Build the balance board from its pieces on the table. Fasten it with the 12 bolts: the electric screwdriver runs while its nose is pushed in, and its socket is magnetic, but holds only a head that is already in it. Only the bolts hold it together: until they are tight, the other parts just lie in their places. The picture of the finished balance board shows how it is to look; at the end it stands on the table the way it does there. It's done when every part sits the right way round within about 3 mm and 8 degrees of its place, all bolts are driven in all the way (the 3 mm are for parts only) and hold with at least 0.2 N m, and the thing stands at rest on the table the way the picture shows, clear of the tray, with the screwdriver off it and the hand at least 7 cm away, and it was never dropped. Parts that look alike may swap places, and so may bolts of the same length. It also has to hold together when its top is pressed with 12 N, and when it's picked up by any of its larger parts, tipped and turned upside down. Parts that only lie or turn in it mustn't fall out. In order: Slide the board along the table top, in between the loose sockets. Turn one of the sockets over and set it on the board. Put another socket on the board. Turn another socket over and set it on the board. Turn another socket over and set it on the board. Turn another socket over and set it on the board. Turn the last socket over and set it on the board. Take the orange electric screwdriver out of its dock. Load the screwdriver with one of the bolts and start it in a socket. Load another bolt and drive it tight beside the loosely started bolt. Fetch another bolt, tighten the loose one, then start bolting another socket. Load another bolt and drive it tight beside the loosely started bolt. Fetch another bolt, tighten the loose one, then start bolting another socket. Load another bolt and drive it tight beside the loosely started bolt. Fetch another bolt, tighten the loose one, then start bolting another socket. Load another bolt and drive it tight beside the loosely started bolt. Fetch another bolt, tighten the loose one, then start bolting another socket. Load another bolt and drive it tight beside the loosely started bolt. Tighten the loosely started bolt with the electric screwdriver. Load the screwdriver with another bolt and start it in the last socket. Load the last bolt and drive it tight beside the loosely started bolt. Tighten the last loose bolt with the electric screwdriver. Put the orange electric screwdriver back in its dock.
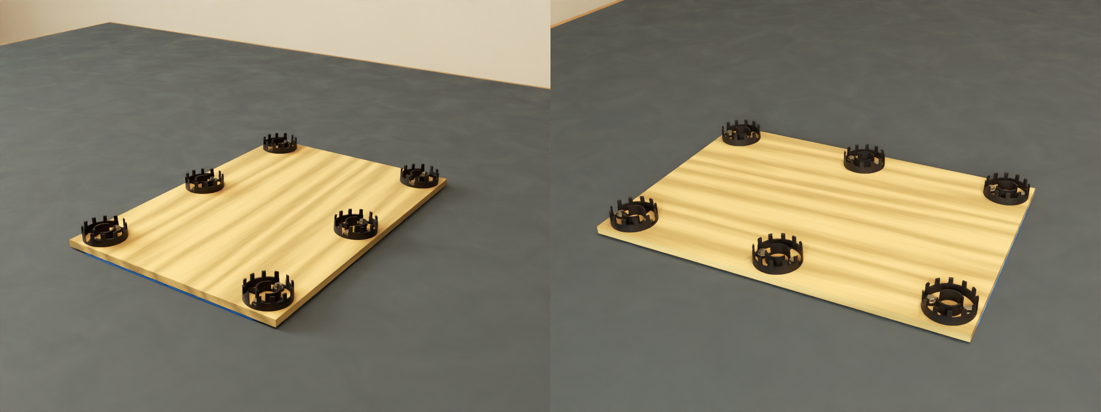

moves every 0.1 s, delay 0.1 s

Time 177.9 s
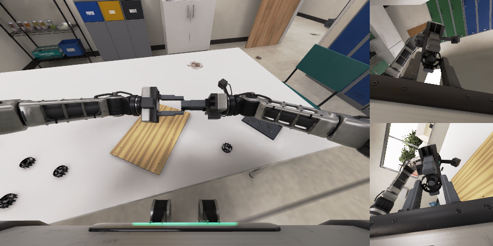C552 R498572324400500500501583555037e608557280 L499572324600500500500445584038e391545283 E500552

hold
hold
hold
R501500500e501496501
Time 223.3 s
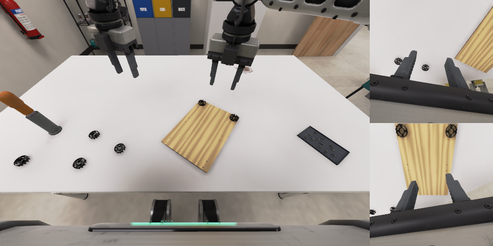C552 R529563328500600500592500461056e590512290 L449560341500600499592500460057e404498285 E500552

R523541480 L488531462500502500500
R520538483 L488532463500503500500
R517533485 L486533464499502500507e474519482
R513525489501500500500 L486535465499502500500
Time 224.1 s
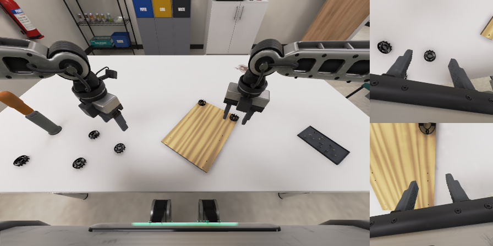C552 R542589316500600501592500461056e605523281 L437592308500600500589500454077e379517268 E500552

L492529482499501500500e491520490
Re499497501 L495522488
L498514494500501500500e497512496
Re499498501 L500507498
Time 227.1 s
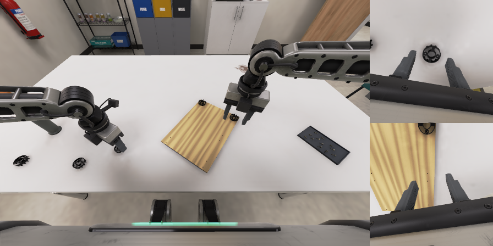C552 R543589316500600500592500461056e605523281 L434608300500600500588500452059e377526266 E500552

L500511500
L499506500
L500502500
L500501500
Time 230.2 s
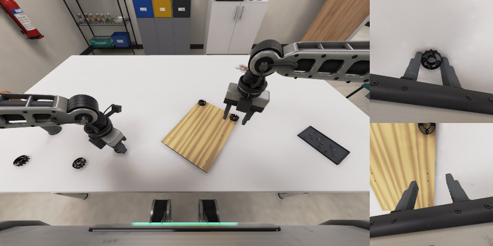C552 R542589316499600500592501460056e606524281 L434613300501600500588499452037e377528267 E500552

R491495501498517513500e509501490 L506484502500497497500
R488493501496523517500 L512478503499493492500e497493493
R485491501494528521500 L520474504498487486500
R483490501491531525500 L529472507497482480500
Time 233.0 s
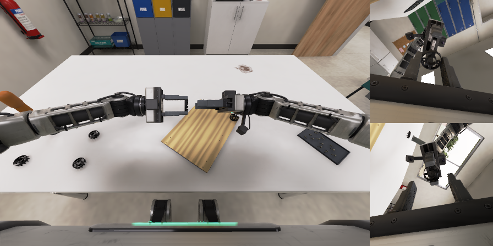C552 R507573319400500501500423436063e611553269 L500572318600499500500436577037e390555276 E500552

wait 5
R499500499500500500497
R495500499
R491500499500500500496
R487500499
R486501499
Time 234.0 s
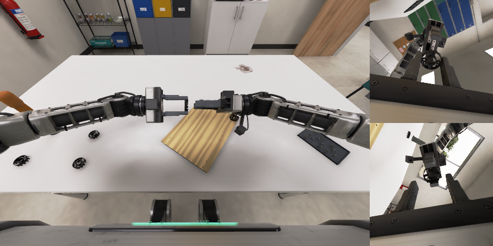C552 R505573319400500501500423436055e610554270 L500572318600499500500436577037e390555276 E500552

R487501499
R489500499500500499497
R491499499
R494499500
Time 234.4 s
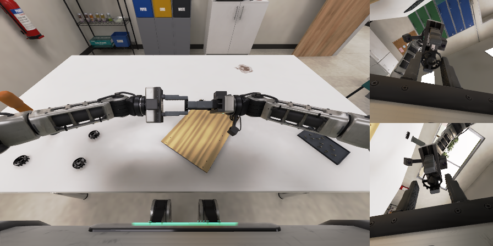C552 R500573319400500501499423436052e608555273 L500572318600499500500436577037e390555276 E500552

hold
hold
R500500500500500500475
hold
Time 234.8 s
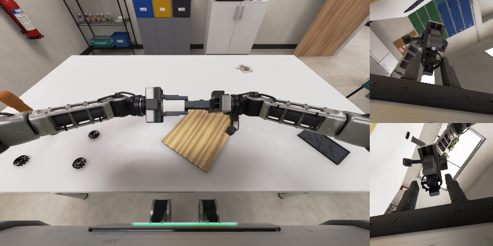C552 R498573319400501501499423436052e607555273 L500572318600499500500436577037e390555276 E500552

hold
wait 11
L500500500500500500519
hold
hold
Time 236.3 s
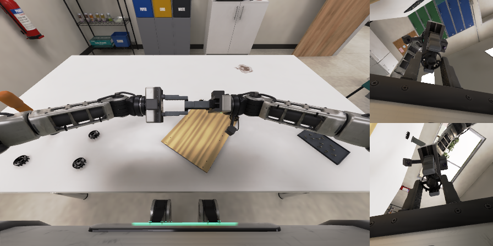C552 R498573319400501501499423436037e607555273 L500572318600499500500436577049e390555276 E500552

hold
hold
R502501500 L497500500
R504501500501500499500 L493499500
R505503502505500496500 L486499500500500502500
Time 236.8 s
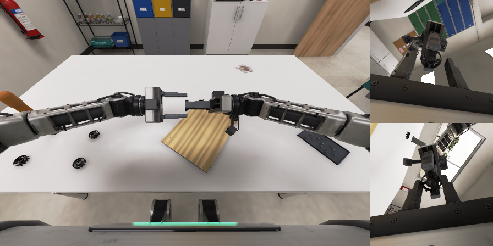C552 R499573319400501501499424435037e607555273 L499572318600499500500436577056e389555275 E500552

R504506503510500492500 L478499500502500504500
R502510506517498485500 L469498500504500508500
R500513509523496480500 L463497499507501512500
R498516512527493476500 L458496498509502517500
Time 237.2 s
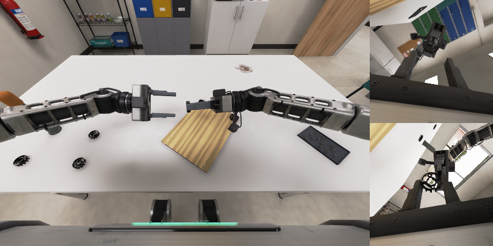C552 R500577321402522500487444418037e607547276 L486571318599511500508431572056e381547270 E500552

R497518513529490473500 L454496498511503521500
R498518513529486471500 L450497498512504523500
R499518512528483471500 L448500498512505524500e487473478
R500519512526480472500 L447505499511506524500
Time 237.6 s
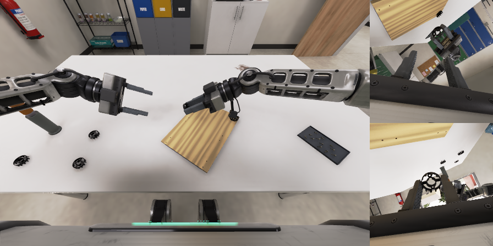C552 R499584326417556500489484402037e602535284 L467570318592540500532427560056e375536262 E500552

R501519511524478472500 L448509500511507524500
R501519511521476472500 L447510501510508524500
R501517511519473472500 L446508500509509524500
R501518510515471472500 L446509499509510524500
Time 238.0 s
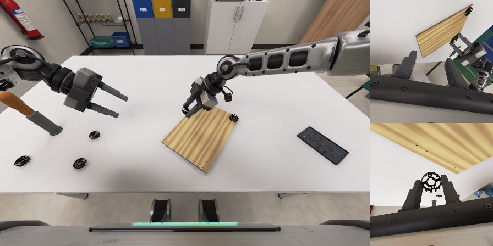C552 R499594332453588500532517407037e582519296 L441575317569573500566437541056e371530253 E500552

R502517509512470472500 L446512499508511524500
R502517509508472475500 L447514499506512525500
R502517508505476478500 L448516499505512525500
R502517505503482484500 L449518499505513524500
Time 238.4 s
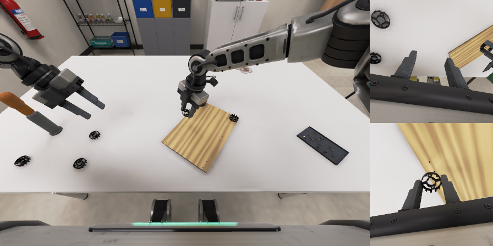C552 R500602336490599500573507432037e562517302 L417581317538593500590463522056e370529250 E500552

R501515503501488490500 L450519499504513523500
R500511501500494495500 L456518499502512521500
R500508500500498498500 L463515500501510518500
L473510500500507513500
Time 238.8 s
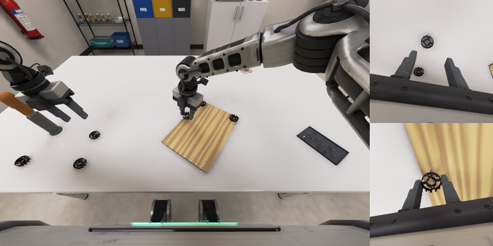C552 R500607336500600500580500441037e556520302 L399587317511599500599489506056e370529249 E500552

L483506499500504509500
L492503500
R500500500 L498501500500501501500
hold
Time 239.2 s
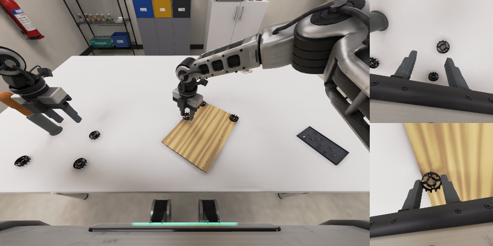C552 R500607336500600500580500441037e556520302 L393590317500600500600500500056e370530249 E500552

hold
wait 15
R500501500
R500504499
R500507499501499500500
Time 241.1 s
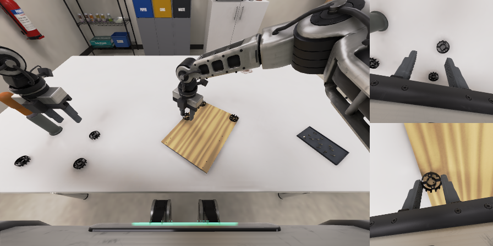C552 R500608336500600500580500441037e556520302 L393590317500600500600500500056e370530249 E500552

R500509499
R499509499
R499507500
R500505500
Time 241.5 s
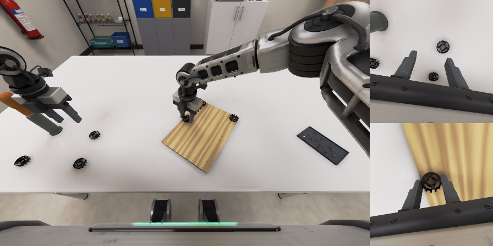C552 R500611336500600501581500441037e555522303 L393590317500600500600500500056e370530249 E500552

hold
R500501500
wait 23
R500501500500500500519
hold
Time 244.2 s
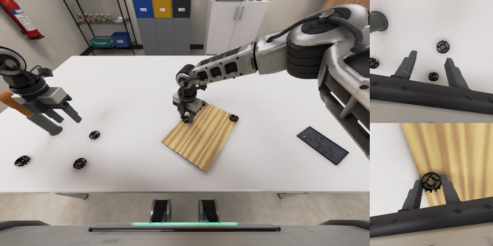C552 R500612336500600501581500441037e555523303 L393590317500600500600500500056e370530249 E500552

hold
hold
hold
R500499500 L501500500500503500500
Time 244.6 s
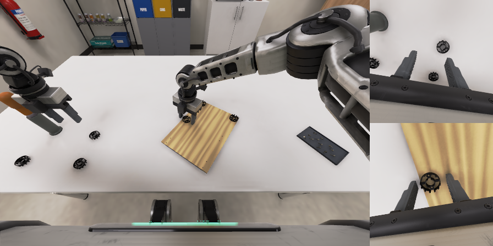C552 R500612336500600501581500441056e555523303 L393590317500600500600500500056e370530249 E500552

R501496500 L502502500500509500500
R502490499 L504504500500517500500
R504486498 L506506499500525500500
R510481496 L508508499500534500500
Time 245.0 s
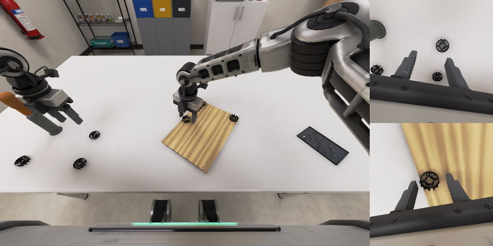C552 R501609336500600501581501441056e556522303 L394591317500600500598500481056e370530249 E500552

R516478493 L509510499500541500504
R524476490 L510511499500545500500
R532476486 L510511500500546500512
R538477483 L509511500500544500500
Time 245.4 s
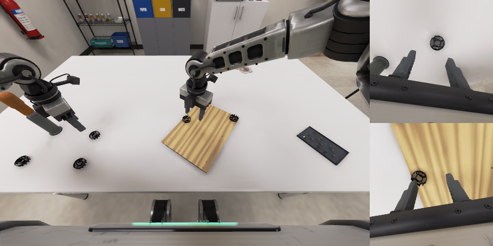C552 R509600332500600501581501441056e564514300 L398596316500600500568500427072e370531250 E500552

R541480481499500500500 L508513500500541500504
R542484481 L507514500500534500500e501500504
R543489482 L505514499500525500500
R539493483e537498478 L502511500500516500500
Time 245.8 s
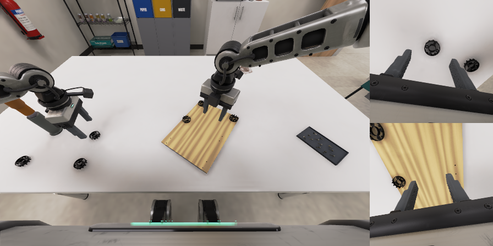C552 R530591323500600501581501441056e587505290 L402602316500600500514500401076e371532253 E500552

R533496484e534507480 L501509500500508500500
R525498488 L501505500
R517500491
R509501495
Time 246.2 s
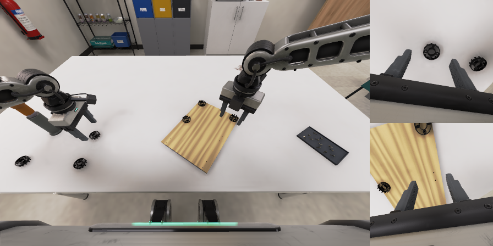C552 R540590317500600501581501441056e597507284 L402605316500600500506500400076e371533253 E500552

R504500499
hold
R500500500
hold
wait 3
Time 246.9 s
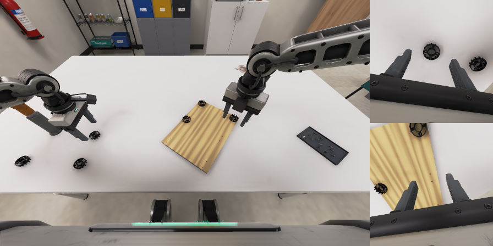C552 R542590317500600501581500441056e599507282 L402605316500600500507500400076e371533253 E500552

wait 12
L500501500500500500495
L500503500
L499507500500501500489
L499512500
L500516499500500500494
